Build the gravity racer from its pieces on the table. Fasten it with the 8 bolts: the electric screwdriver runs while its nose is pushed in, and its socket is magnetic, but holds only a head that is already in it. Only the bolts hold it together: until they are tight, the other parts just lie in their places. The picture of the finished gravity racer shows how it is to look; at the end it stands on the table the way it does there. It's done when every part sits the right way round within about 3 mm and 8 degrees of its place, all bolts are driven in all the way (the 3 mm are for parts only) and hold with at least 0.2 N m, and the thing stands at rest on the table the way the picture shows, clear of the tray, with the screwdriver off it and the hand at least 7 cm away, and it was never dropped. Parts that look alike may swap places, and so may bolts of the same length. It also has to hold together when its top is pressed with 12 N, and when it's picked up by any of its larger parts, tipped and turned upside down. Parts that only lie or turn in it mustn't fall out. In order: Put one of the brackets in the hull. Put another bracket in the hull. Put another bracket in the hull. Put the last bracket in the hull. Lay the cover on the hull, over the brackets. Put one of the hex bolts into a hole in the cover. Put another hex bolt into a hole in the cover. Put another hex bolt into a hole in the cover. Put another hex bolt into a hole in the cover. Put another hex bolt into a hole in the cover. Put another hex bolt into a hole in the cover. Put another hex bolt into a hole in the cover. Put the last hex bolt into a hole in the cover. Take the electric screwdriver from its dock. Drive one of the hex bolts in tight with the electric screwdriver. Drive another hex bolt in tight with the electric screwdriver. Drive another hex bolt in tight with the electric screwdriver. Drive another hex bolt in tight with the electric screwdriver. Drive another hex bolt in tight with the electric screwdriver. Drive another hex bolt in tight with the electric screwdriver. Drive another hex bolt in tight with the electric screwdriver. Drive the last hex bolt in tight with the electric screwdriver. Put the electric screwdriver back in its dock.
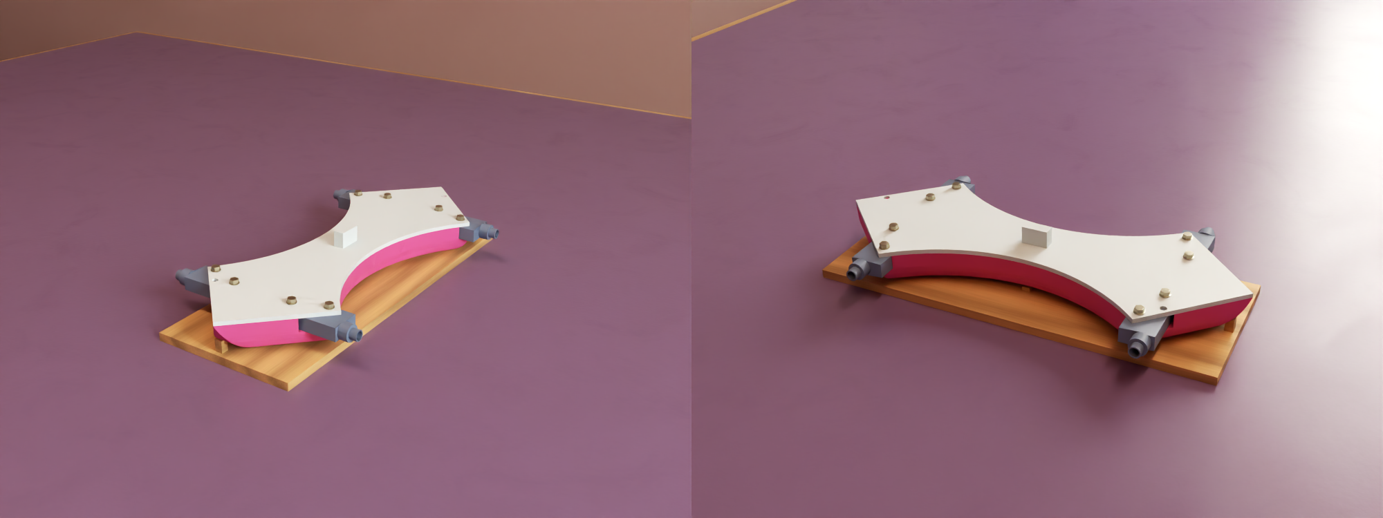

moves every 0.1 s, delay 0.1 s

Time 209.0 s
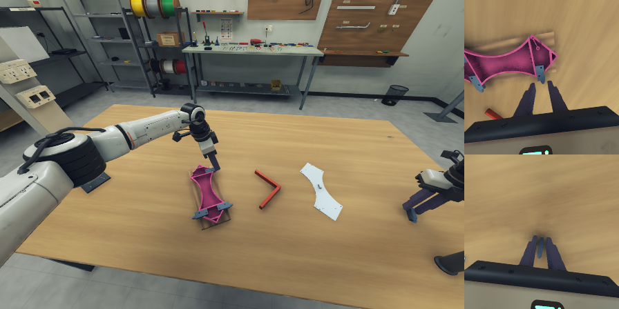C543 R666633319500600500589500454024e631538258 L483623366519598507465501594033e427547301 E500544

hold
hold
R500500500500500500476
hold
hold
hold
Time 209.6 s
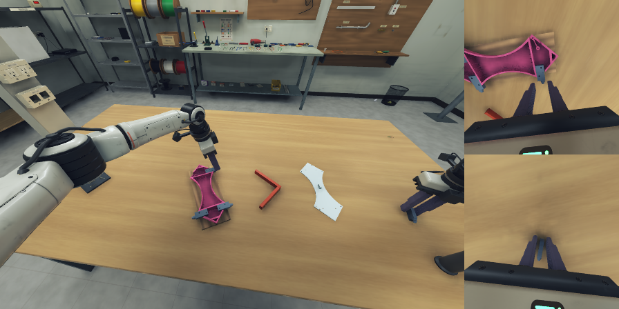C543 R666634319500600500589500455020e631538259 L483623366519598507465501594033e427547301 E500544

hold
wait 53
R500499500 L500499500
R500495500 L500495500501501500500
R498489500500501501500 L500488499501504501503
R494481499499505503500 L501479498502510502500
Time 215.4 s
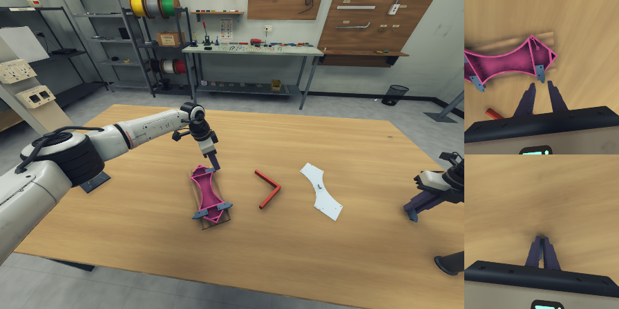C543 R666631319499600500589500454010e632537258 L483621366519598507467500594033e426545301 E500544

R487475500497509505500 L504473495503517502500
R473475500495514508500 L507472489503523503500
R460479500493518511500 L511473484504527504500
R453485501491520512500 L515476480504529504500
R448489502490521512500 L517479478504529504500
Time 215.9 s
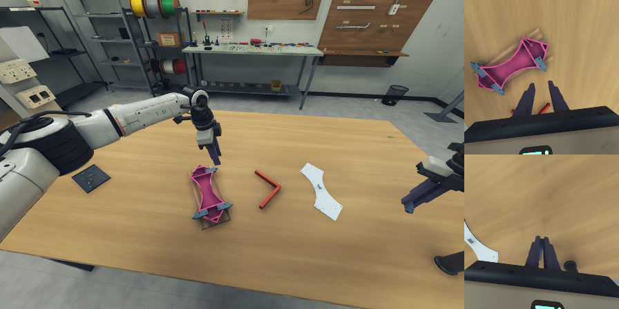C543 R649620319482598493571507430010e632533258 L489606359516599507512492599036e424538301 E500544

R446491501489522512500 L518481477503529504500
R446492501488521512500e496498509 L519482476503529504500
R447494502487520511500 L519482476503529504500
R447494503486520510500 L519484476502529504500
R446494502485520510500 L520486475502529503500
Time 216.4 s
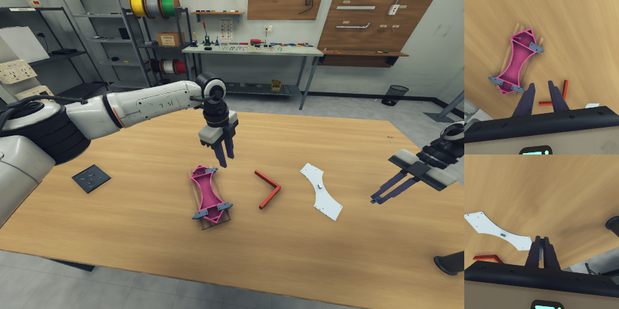C543 R619616320458589483537499407010e629534263 L499596346511599505564489576036e427532302 E500544

R447493502484519509500 L520489475502529503500
R448493502484518509500 L519495479502526503500
R448493502483518509500e492502512 L515502483501522503500
R448492502481518508500 L509507489500515502500
R447492502480516508500 L505508495500508500500
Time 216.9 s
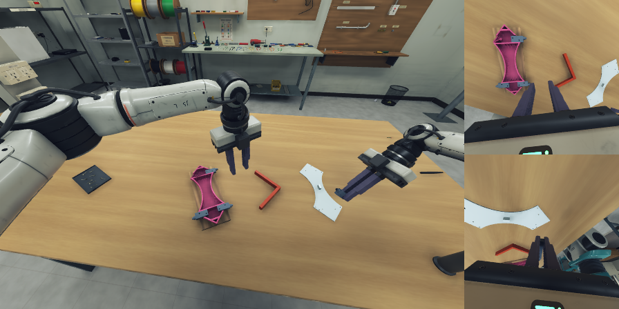C543 R590613322437573475504471405010e625536270 L508595335508600504591491540036e433530303 E500544

R447494502480515508500 L502505498500503500500
R447494502480514507500
R447493502479513507500
R448492502478513507500
R450493503477512506500e485509516
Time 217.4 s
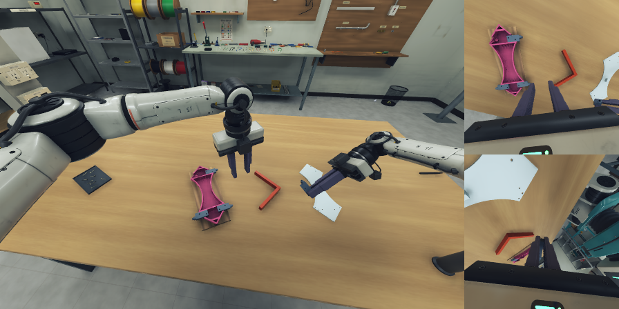C544 R560610319421552468487435425010e618543273 L508597330508600504592491538036e433531299 E500544

R450494504476510506500
R449494505476509506500
R449495504476508506500
R449495504476507505500 L500501500
R450494503476506505500
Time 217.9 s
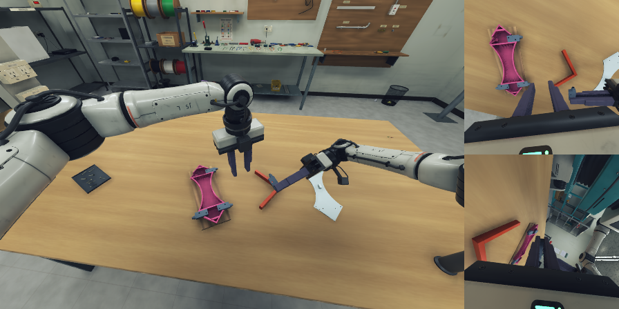C543 R532605325411526463487407466010e605550287 L509596335508600504592491538036e434531303 E500544

R453494500478505504500
R459495498482504504500
R469497498488502503500
R481499498493501501500
R492500499497501500500
